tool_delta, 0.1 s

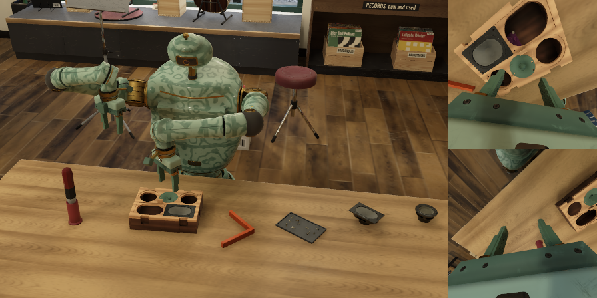R -400 847 1614, 0 100 0, 83 0 -56, 63. L -186 970 1439, 2 100 3, -65 -1 76, 72. Base. Camera 1089, 0 50 87, 100 -1 0

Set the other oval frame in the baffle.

L490490495500500496500
